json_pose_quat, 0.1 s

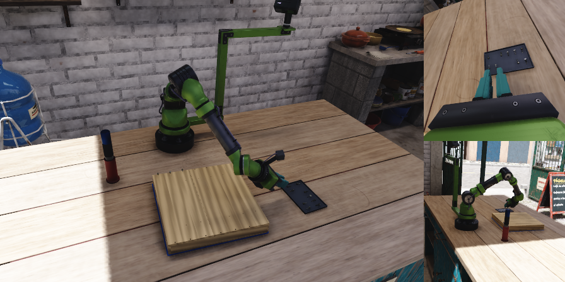R 451 245 71, -7 81 -59, 100 3 -8, 14. Camera 1088 -319 751, -76 35 -55, 39 92 5
{"arm": {"position": [0.451, 0.245, 0.071], "rotation": [0.350, -0.632, -0.627, -0.291], "gripper": 0.014}}

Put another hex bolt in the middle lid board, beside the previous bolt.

{"arm": {"position": [0.470, 0.274, 0.052], "rotation": [0.378, -0.592, -0.626, -0.337]}}
